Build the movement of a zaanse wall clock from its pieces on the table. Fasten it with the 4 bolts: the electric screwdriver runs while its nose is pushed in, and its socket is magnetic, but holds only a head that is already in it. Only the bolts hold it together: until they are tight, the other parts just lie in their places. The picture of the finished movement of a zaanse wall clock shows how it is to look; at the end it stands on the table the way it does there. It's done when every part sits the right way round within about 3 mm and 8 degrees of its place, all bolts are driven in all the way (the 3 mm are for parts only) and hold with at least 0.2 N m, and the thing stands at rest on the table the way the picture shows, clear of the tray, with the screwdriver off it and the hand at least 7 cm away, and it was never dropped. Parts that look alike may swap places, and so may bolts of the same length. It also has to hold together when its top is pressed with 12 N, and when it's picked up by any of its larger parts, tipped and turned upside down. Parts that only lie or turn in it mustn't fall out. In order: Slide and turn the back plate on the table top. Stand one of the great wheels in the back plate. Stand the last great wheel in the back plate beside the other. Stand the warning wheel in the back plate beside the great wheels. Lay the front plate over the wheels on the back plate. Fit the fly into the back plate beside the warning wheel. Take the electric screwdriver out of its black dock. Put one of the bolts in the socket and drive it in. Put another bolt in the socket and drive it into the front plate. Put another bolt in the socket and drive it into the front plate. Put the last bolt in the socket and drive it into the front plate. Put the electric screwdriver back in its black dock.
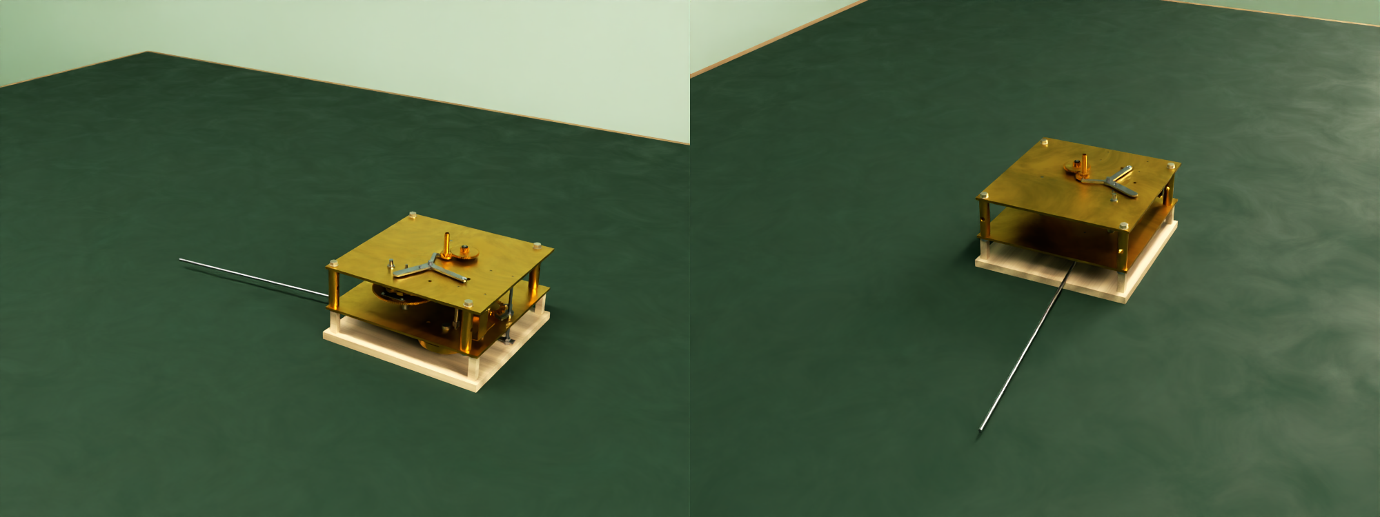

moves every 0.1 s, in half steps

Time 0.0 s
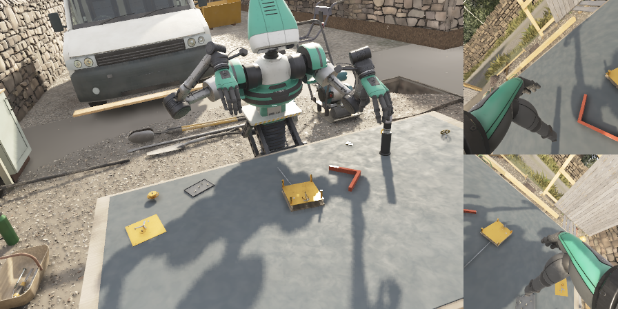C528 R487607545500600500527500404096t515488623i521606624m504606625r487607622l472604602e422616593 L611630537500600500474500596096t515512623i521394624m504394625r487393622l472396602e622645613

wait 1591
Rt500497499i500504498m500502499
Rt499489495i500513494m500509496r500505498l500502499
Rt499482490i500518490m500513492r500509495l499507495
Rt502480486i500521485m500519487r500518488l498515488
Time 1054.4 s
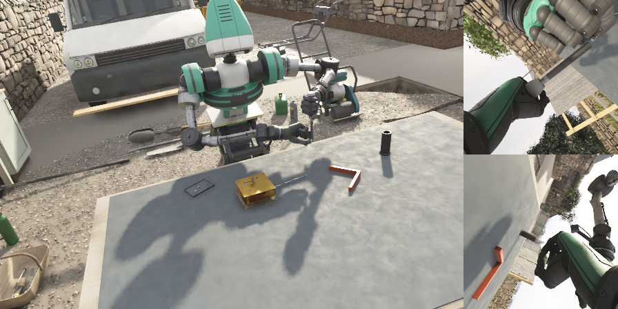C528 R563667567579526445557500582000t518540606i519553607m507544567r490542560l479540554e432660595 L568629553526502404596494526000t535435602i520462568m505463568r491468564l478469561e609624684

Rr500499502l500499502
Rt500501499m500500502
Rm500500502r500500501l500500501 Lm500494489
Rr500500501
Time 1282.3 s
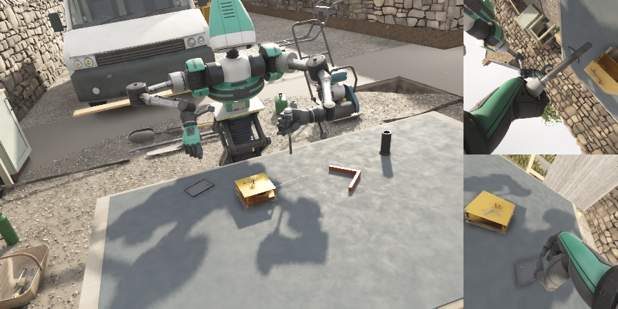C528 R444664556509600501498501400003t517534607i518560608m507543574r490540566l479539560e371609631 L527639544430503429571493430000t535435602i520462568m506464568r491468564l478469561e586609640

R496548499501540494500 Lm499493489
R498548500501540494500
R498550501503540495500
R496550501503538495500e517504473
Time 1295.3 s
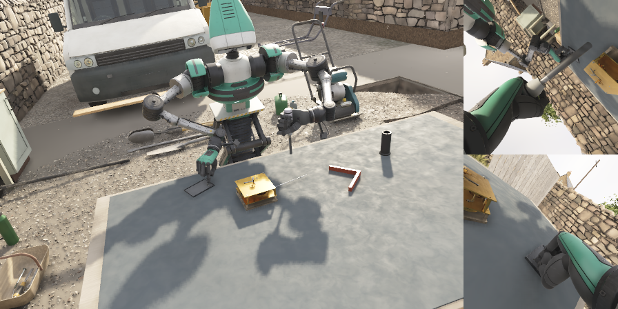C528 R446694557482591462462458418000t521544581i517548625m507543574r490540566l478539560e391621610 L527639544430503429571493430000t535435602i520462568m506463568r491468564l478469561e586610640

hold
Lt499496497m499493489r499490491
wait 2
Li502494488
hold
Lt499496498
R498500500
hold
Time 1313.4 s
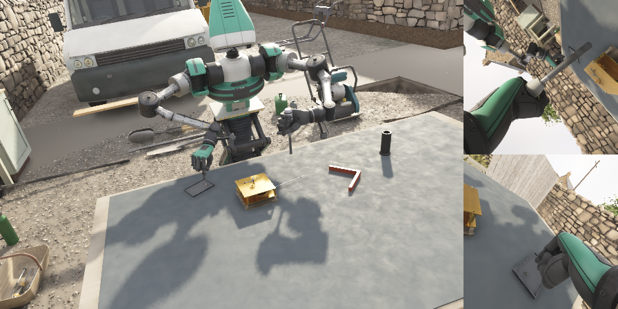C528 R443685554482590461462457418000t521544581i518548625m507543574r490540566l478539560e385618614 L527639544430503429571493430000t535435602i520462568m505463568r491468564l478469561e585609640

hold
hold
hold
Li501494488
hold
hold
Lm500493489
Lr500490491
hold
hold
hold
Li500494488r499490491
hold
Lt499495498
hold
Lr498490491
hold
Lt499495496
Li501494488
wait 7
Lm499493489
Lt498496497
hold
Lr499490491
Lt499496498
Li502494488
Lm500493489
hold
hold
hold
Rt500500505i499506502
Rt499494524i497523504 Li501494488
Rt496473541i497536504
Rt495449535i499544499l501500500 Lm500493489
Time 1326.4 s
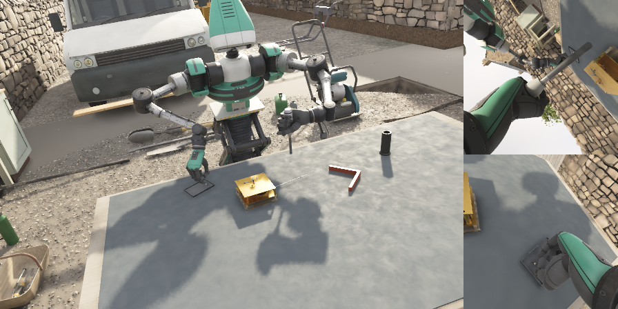C528 R443692555517599498451507413000t519541595i517557623m506543574r490540566l479539559e378614621 L527639544430503429571493430000t535435602i520462568m505463568r491468564l478469561e585609640

Rt502504488i501491501
Rt501501493 Lr499490491
Ri500499500
Rt500500497
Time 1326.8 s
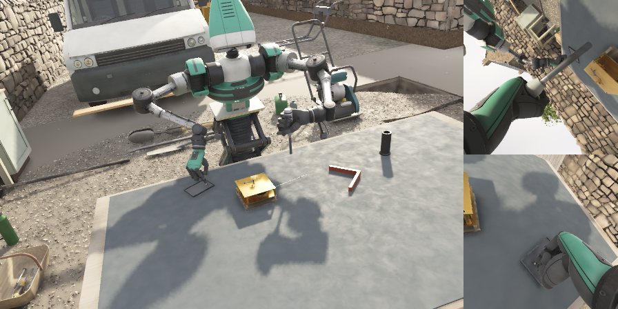C528 R443692555517599498451507413000t521544581i517548625m506543574r490540566l478539559e378614621 L527639544430503429571493430000t535435602i520462568m505463568r491468564l478469561e585609640

Ri500499500
Li502494488
hold
Lt498496498
Lr498490491l500489487
Li501494488
R501496502497498503500
R503492505494498507500
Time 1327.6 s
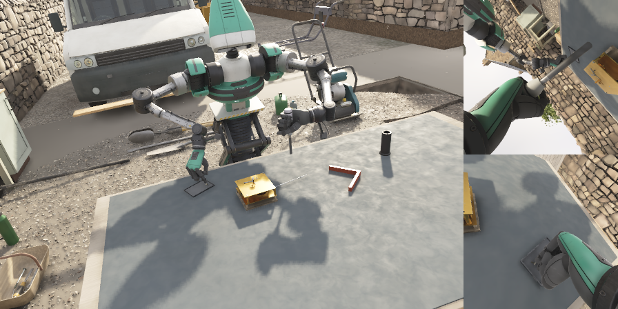C528 R443691555516599498452506413000t521544580i517548624m506543574r490540566l478539559e378614621 L527639544430503429571493430000t535435602i520462568m505463568r491468564l478469561e585609640

R505488505489498510500
R506484508486498513500
R508482510481498518500
R510478511478498521500e514496485
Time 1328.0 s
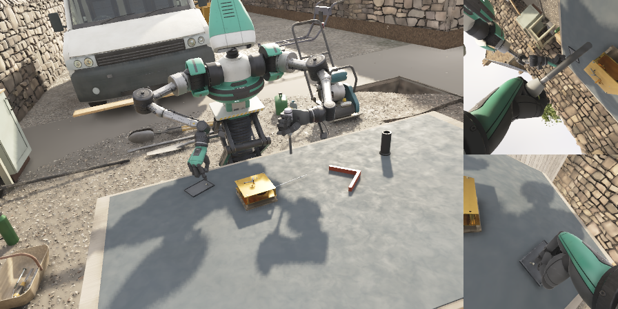C528 R444689556508599489453493412000t521544580i517548624m506543574r490540566l478539559e379615620 L527639544430503429571493430000t535435602i520462568m505463568r491468564l478469561e585609640

R510476511478498523500 Li501494488
R510474511476496523500
R509480513478496523500 Ll499490486
R508484508478498521500
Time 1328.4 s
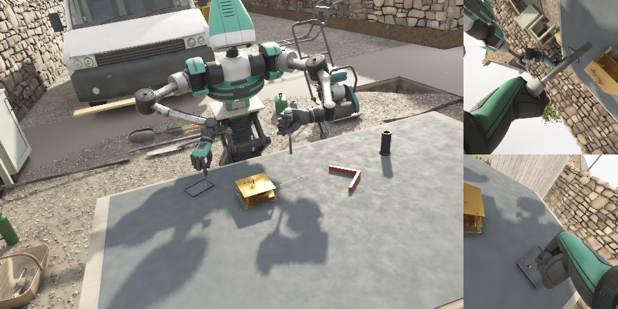C528 R445684557492596472458472414000t521544580i517548624m506543574r490540566l478539559e382615617 L527639544430503429571493430000t535435602i520462568m505463568r491468564l478469561e585609640

R507494506481498518500 Lt499495497m500493489
R505504505486498513500 Lr499490491
R503512505491500510500
R501514504
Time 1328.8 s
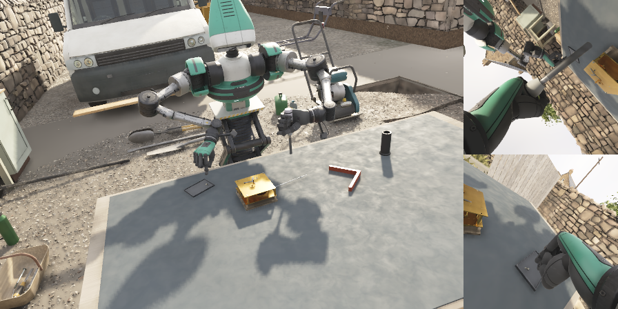C528 R446684558483591462462459417000t521544580i517548624m506543574r490540566l478539559e386617614 L527639544430503429571493430000t535435602i520462568m505463568r491468564l478469560e585609640

R500512502498500501500
R500508502
hold
R500502500
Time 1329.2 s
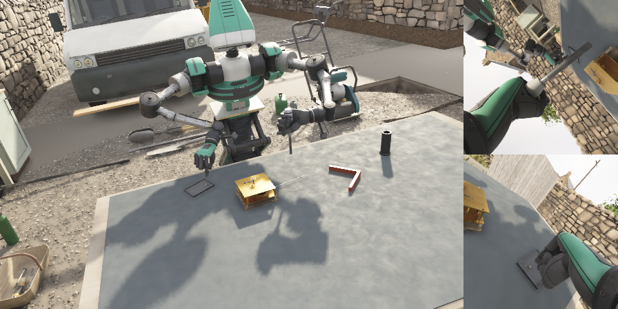C528 R446686558483591462462458418000t521544580i517548624m506543574r490540566l478539559e387618613 L527639544430503429571493430000t535435602i520462568m505463568r491468564l478469560e585609640

R500500500 Li500494488
Ll500489487
hold
hold
Li501494488
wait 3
R498506501e503496495
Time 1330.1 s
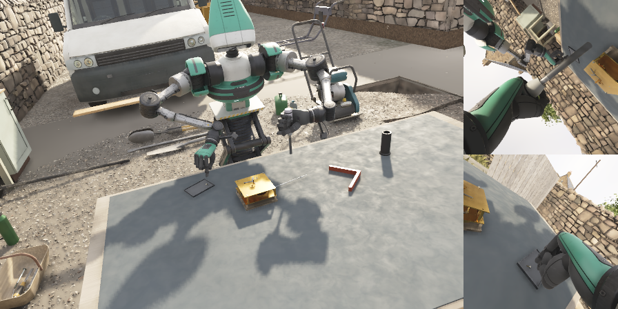C528 R446686558483591462462458418000t521544580i517548624m506543574r490540566l478539559e387618613 L527639544430503429571493430000t535435602i520462568m505463568r491468564l478469560e585609640

R498516501 Lt499495496
R500528500
R500534498
R500532498 Ll499490487
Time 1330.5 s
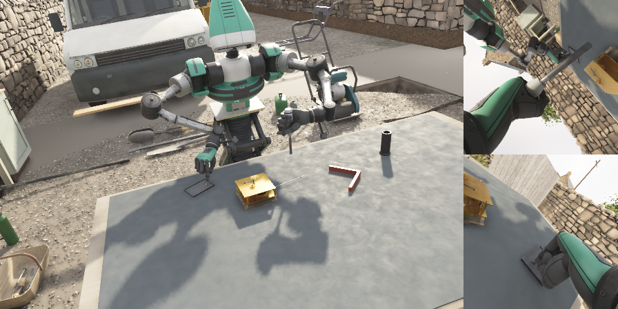C528 R445692558483591462462458417000t521544580i517548624m506543574r490540566l478539559e388619612 L527639544430503429571493430000t535434601i520462568m505463568r491468564l478469560e585609640

R502526500
R500514500
R500506502 Lt499496498
Lr500490491
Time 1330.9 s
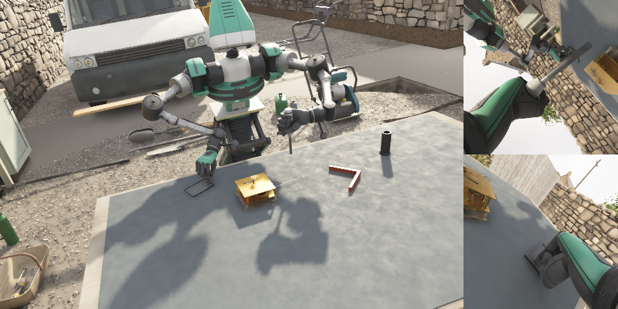C528 R446695558483591462462458417000t521544580i517548624m506543574r490540566l478539559e390621611 L527639544430503429571493430000t535434602i520462568m505463568r491468564l478469560e585609640

hold
Li501494488
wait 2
Lr499490491
hold
Ll500489488
hold
R498500500 Lr498491491
hold
R498502501
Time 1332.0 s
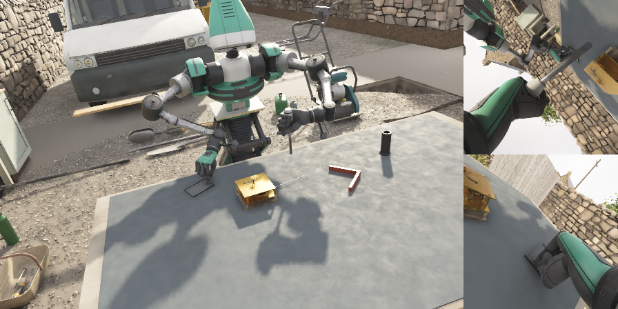C528 R445695558483591462462458417000t521544580i517548624m506543574r490540566l478539559e389621612 L527639544430503429571493430000t535435602i520462568m505463568r491468564l478469561e585609640

R500502502
R500502502
Ll499490487
Lt498496497
R500500502
hold
Li502494488
R500500500 Lt499496498
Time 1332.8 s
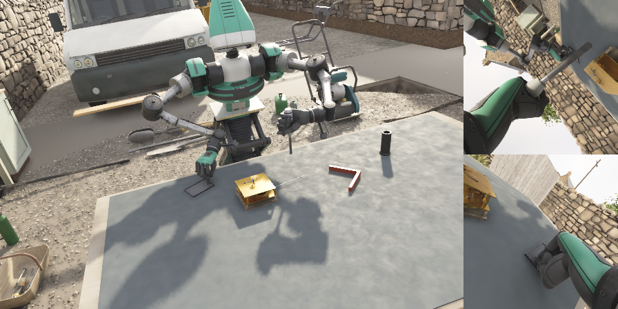C528 R445695558483591462462458417000t521544580i517548624m506543574r490540566l478539559e389621612 L527639544430503429571493430000t535435601i520462568m505463568r491468564l478469561e585609640

R500502500
Lr499490491
Li501494488
hold
R500502500
hold
R500498500
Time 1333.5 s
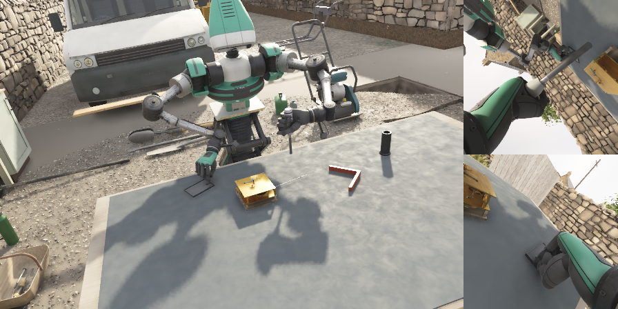C528 R445696558483591461462458418000t521544580i517548625m506543574r490540566l478539559e390622612 L527639544430503429571493430000t535435602i520462568m505463568r491468564l478469561e585609640

Ri500501500
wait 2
R500500502
Lr500490491
Ri499503501 Lt499495497
hold
Ri499503501 Li500494488
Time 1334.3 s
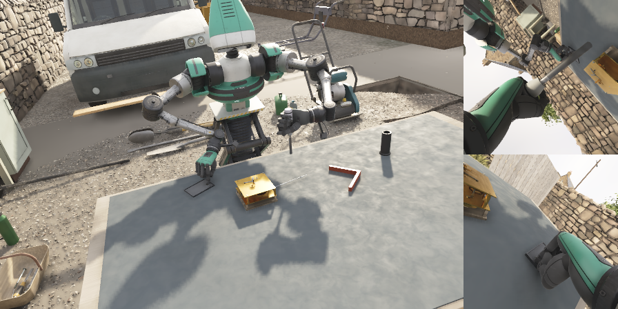C528 R445696558483591462462458417000t521544580i517548624m506543574r490540566l478539559e390622612 L527639544430503429571493430000t535435602i520462568m506463568r491468564l478469561e585609640

R498500500
R497500497 Lr499491491
hold
R497498497
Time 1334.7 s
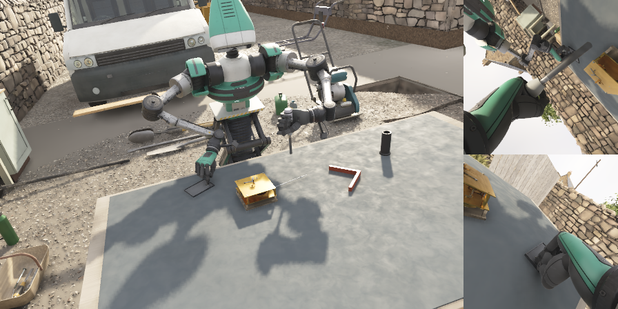C528 R445696558483591462462458417000t521544580i517549625m506543574r490540566l478539559e389622612 L527639544430503429571493430000t535435602i520462568m506463568r491468564l478469561e585609640

R495500497 Li501494488
R495500497 Lr498491491
R495500497501500502500
hold
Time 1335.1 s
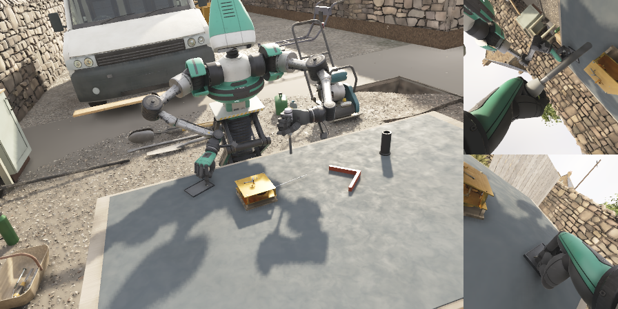C528 R444696557482591462463458417000t521544580i517549625m506543574r490540566l478539559e389621612 L527639544430503429571493430000t535435602i520462568m505463568r490468564l478469561e585609640

R497500497i500499500
R495500497
R493498496
hold
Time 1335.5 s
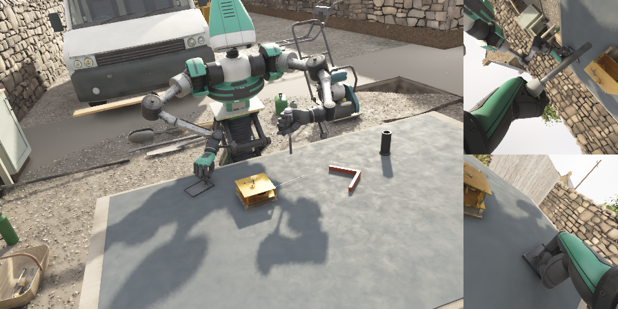C528 R443696556482591462463458417000t521544580i517548624m506543574r490540566l478539559e388621612 L527639544430503429571493430000t535435602i520462568m505463568r490468564l478469561e585609640

R495500497 Lr499490491
R497496497 Ll500489487
R496488499
R500476500
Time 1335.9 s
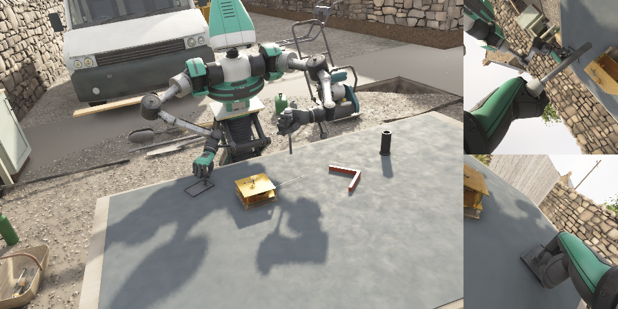C528 R442694556482591462463458417000t521544580i517548625m506543574r490540566l478539559e388621613 L527639544430503429571493430000t535435602i520462568m505463568r491468564l478469561e585609640

R500464500
R500458500
R500462500
R502472500
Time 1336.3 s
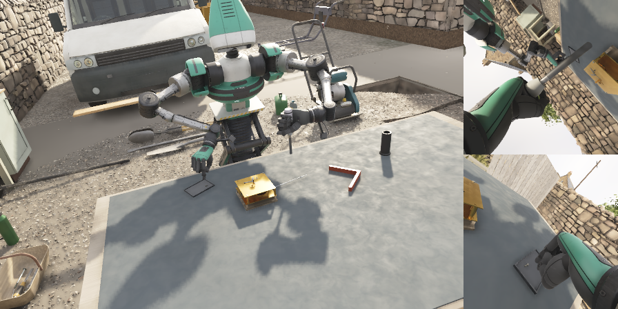C528 R442687555482591462463458417000t521544580i517548625m506543574r490540566l478539559e385618614 L527639544430503429571493430000t535435602i520462568m505463568r491468564l478469561e585609640

hold
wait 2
R500498502 Lr500490491
hold
hold
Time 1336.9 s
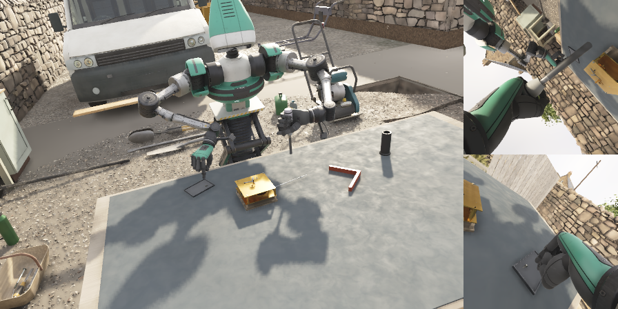C528 R442686556482591462463458417000t521544580i517548625m506543574r490540566l478539559e385618615 L527639544430503429571493430000t535435602i520462568m506463568r491468564l478469561e585609640

Li502494488
Ll499490487
hold
Lr498491491
Li501494488
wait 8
Li500494488
Lr499490491
Lt498495498
hold
Ll500490486
Li501494488
hold
Lt499495496
hold
hold
hold
hold
Ll499489487
hold
hold
hold
Lr500490491
hold
hold
Li502494488
hold
Lr499490491
hold
Li501494488l500489487
hold
Lr498490491
Rt500500501i500501501
Rt500501509i499512503
Rt498489532i498528504 Lm499493490
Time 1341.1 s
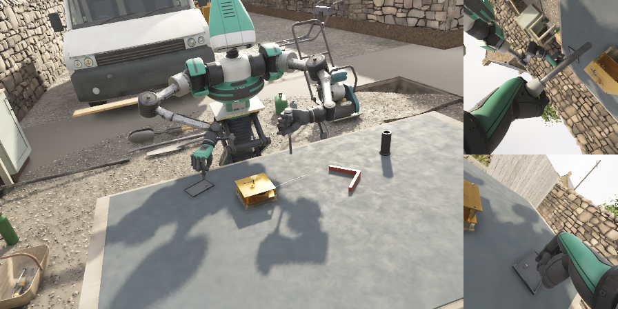C528 R442686556482591462463458417000t521545586i517554626m506543574r490540566l478539559e385618615 L527639544430503429571493430000t535435602i520462568m506463568r491468564l478469560e585609640

Rt496463542i498547500l501500500
Rt495447531i499546497
Rt497456511
Rt498478499
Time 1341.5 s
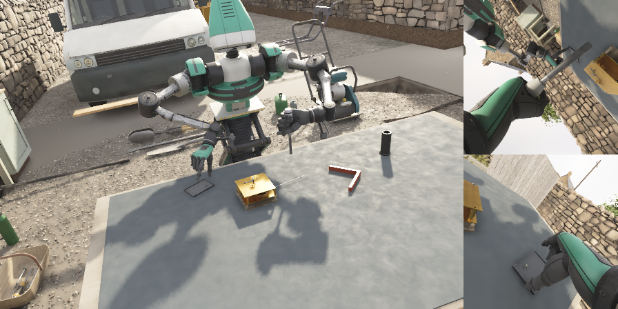C528 R442686556482591462463458417064t516493624i515601625m506543574r490540566l478539559e385618615 L527639544430503429571493430000t535435602i520462568m505463568r491468564l478469560e585609640

Rt499491498i500506498 Ll499489488
Li500494488
Ri500503499
hold
Li501494488m500494489
hold
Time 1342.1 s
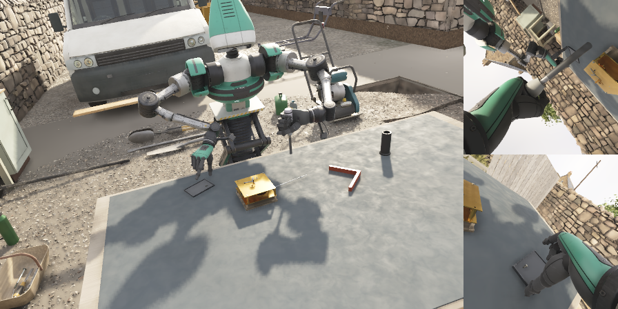C528 R442686556482591462463458417072t515487623i515605624m506543574r490540566l478539559e385618615 L527639544430503429571493430000t535435602i520462568m505463568r491468564l478469561e585609640

Ll499490487
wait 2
Rt500504501i500496501
R500500500500498498500t500510502i500490502 Lm500494489r499490491
R499500498502494499500t500514501i500488501
R499500498504488499500t500513498i500492499
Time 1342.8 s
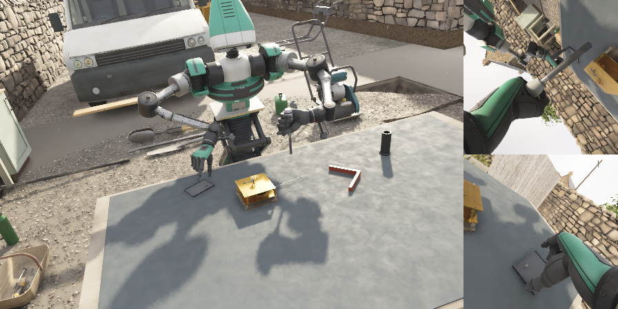C528 R443686555483591463464459416057t515497625i515594627m506543574r490540566l478539559e384618615 L527639544430503429571493430000t535435602i520462568m505463568r491468564l478469561e585609640

R498502500504484499500t500510494
R498502500505482497500t500510487i500494490
R498502500505482497500t501510485i501489483
R498500500505484497500t501510488i501490484
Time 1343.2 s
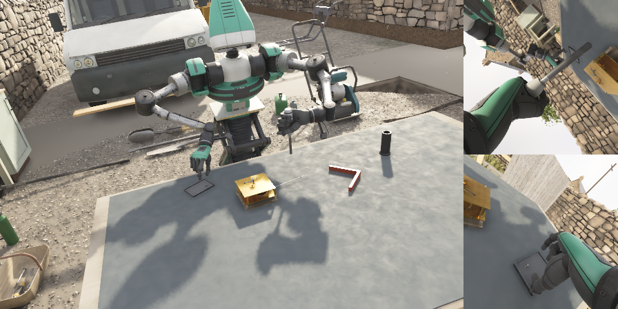C528 R442687555488593464474462411035t516512612i516582616m506543574r490540566l478539559e380616619 L527639544430503429571493430000t535435602i520462568m505463568r491468564l478469561e585609640

R498502501502488499500t501513494i501491491 Lm501494489
R498500501502490499500t501510498i501490498e489490512
R498502500502490499500t501511500i501489500 Lr500490490
R500498498502488499500t501507500i501488500
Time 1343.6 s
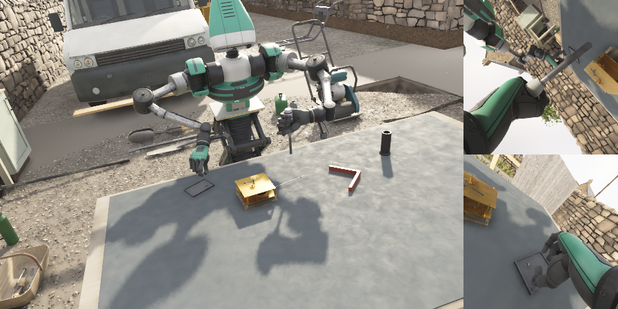C528 R442687555492593465481464408016t517526607i517569608m506543574r490540566l478539559e378615622 L527639544430503429571493430000t535435602i520462568m506463568r491468564l478469561e585609640

R500500500502488499500i501495500 Li502494488
R500500500503488497500t501503500i501495500 Lm500494489
R498502500505488497500t500500499i501498499
R498502500505484497500t500503497i502490496m500500498r500500498l501500499 Li501494488r499490491l500489487
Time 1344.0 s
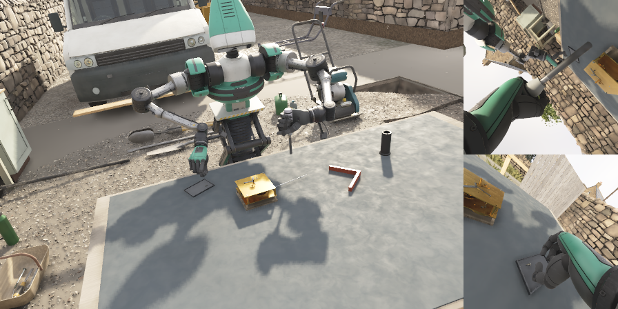C528 R442688555496594467488467406007t518531607i518562608m506543574r490540566l478539559e375614625 L527639544430503429571493430000t535435602i520462568m506463568r491468564l478469561e585609640

R499500498505480497500t501513492i503482490m500500497r500500497l501500497 Lm499494489
R499502498507474498500t502521488i504479486m500500497r500500497
R497504495509470496500t499496503i498508504m500500502r500500502l500500501 Lr498491491l500490487
R497506495511466497500t499496504m500500502r500500502
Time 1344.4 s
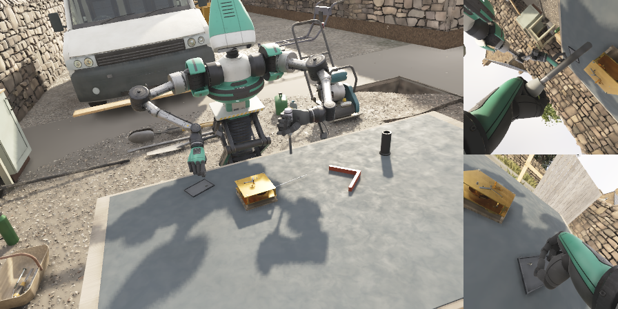C528 R442688554503596472504472404000t518539602i520551603m506543572r490540564l479539557e372613630 L527639544430503429571493430000t535435602i520462568m505463568r491468564l478469561e585609640

R497504495512464495500m500500502r500500502
R497504495512462495500t500498502m500500501l500500501
R497504497512464495500 Ll499490487
R497506497510464494500
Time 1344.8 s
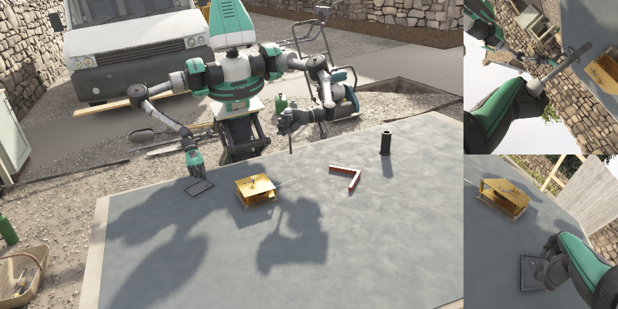C528 R442690554511598483528480406003t517534606i518560607m506543574r490540566l479539559e369612634 L527639544430503429571493430000t535435602i520462568m505463568r491468564l478469561e585609640

R497504495510464494500
R497504495509464496500
R500502494509468496500
R501502496507474496500
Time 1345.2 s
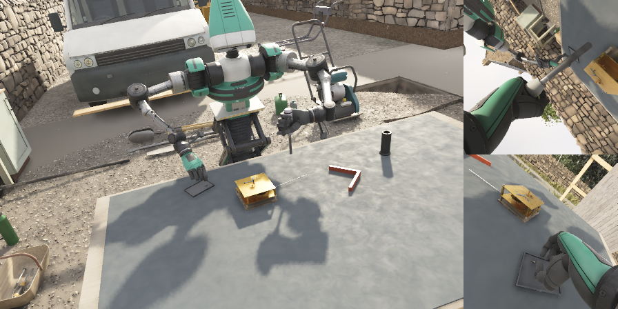C528 R442691553517598493550485415003t517534607i518560607m506543574r490540566l478539560e370611633 L527639544430503429571493430000t535435602i520462568m505463568r491468564l478469561e585609640

R500502498507478498500 Li500494488
R500502500504484499500 Lm500494488r499490491
R500500500502490499500
Li501494488
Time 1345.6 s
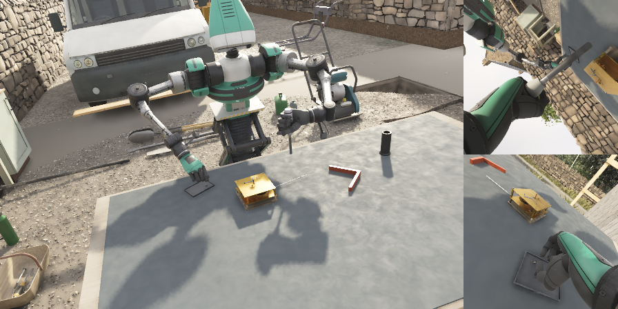C528 R442691552520598498559487420003t517534607i518560607m506543574r490540566l478539560e371611631 L527639544430503429571493430000t535435602i520462568m505464568r491468564l478469561e585609640

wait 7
Lm500493489
hold
hold
hold
Lr500490491
hold
hold
hold
Lr499490491
Lt498496496l500490486
hold
hold
Li502494488l500490487
Lt499497498r498490491
hold
Lt499497499i501494488
hold
hold
hold
Lt499496498
hold
hold
Lr499490491
hold
hold
hold
hold
hold
Li500494488
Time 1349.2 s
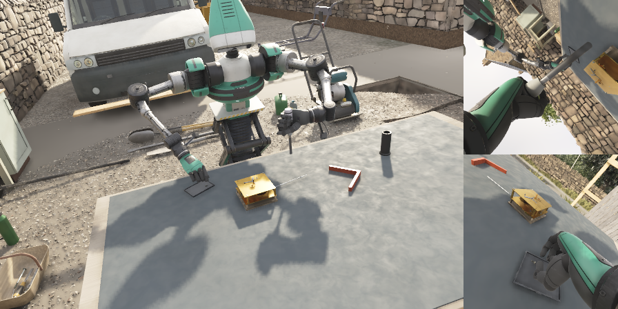C528 R442691552520598498559487421003t517534607i518560607m506543574r490540566l478539560e371611631 L527639544430503429571493430000t535435602i520462568m505464568r491468564l478469560e585609640

R502504500500504500500 Lt499495497
R504510501500510500500
R506520501500516500500 Ll500490488
R506526501500524500500
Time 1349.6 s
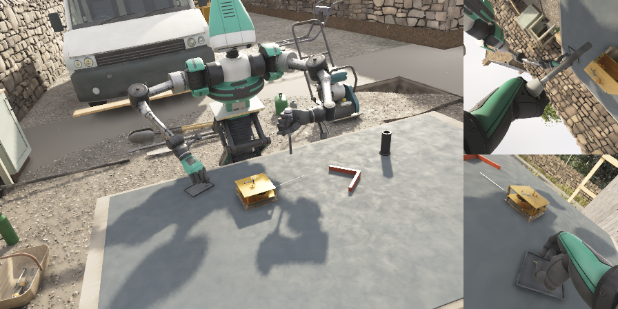C528 R443694552519598497553487416003t517534607i518560607m506543574r490540566l478539560e371611631 L527639544430503429571493430000t535435602i520462568m505464568r491468564l478469560e585609640

R508528502498522500500 Li501494488
R508522500499516498500
R504518499
R500512498500504500500
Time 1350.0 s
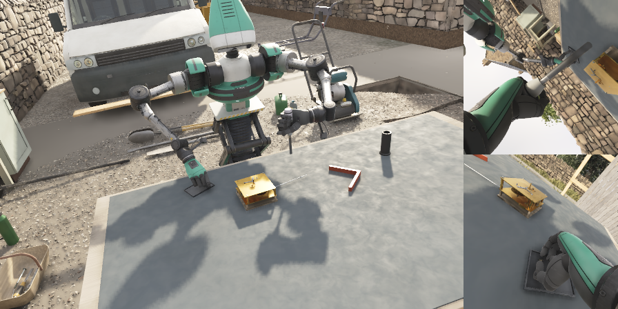C528 R444699552520598495544486411003t518534607i518560607m506543574r490540566l478539560e372613629 L527639544430503429571493430000t535435602i520462568m505463568r491468564l478469560e585609640

R498508500
R500506502
hold
hold
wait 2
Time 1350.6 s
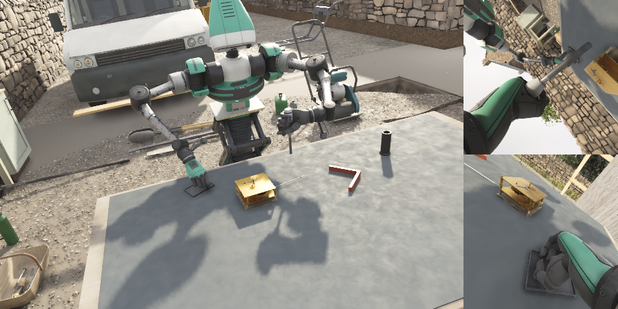C528 R444699552520598494544486411003t517534606i518560607m506543574r490540566l478539560e373614629 L527639545430503429571493430000t535435602i520462568m505463568r491468564l478469560e585609640

hold
Rt500498502
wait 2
Rt500499501
R498506500t500502499i500498499m500500499r500500499l500500499 Lm500493490
Rt501503499i501497499m500500497r500500497l501500497 Ll499490488
Rt501504499i501496498
Rt500503500i500496499m500500497r500500497l501501497
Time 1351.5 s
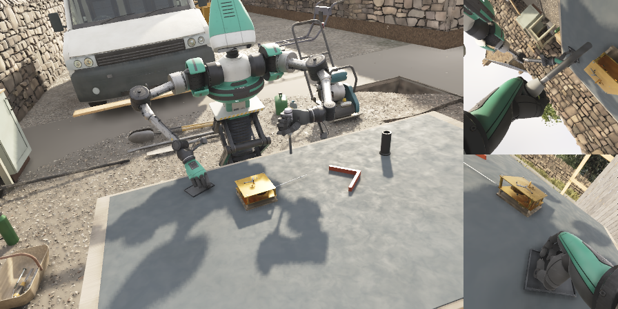C528 R444700552520598494544486411000t518537604i519558606m506543572r490540563l479539557e373614629 L527639544430503429571493430000t535435602i520462568m506463568r491468564l478469561e585609640

Rt500503500i500497499m500500497r500500497l501501497
Rm500500497r500500497
Rt500502500i500499500m500500497r500500497l500500498
Rt500502500i500498500m500500497r500501497l500500498 Li502494488
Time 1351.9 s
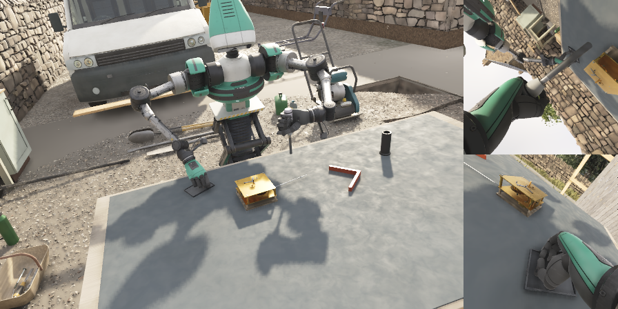C528 R444700552520598494544486411000t518540604i519555606m506543568r490540560l479540554e373614629 L527639544430503429571493430000t535435602i520462568m506463568r491468564l478469561e585609640

Rt500502500m500500497l500500498 Ll500490487
Rt500502500i500498500m500500497r500501498l500501498 Lm500493489
Rt500503499i500497499m500501498 Li501494488
Rm500501498r499501499
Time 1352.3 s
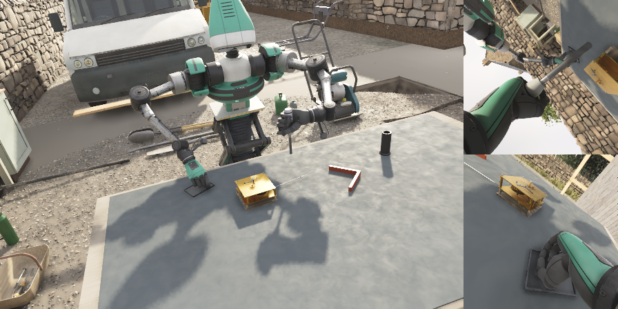C528 R444700552520598494544486411000t518541604i519554606m506544564r490541557l479541552e373614629 L527639544430503429571493430000t535435602i520462568m506463568r491468564l478469561e585609640

Rt500503499l500501499 Lt498495498
Rm500501499r500501499
Rr500501499 Lr500490491
Rr500502499
Lm500494489
Lr499490491
R500500502
